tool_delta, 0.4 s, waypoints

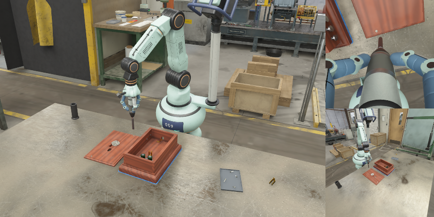R -155 731 1430, 2 100 1, -35 0 94, 30, tips 0 -23 144, 22 12 144, -17 10 143. Base. Camera 907, 1 45 89, 100 -2 0

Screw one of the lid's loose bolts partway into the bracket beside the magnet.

R495494510500500497485t500512495i480487489m516493491 B500500500
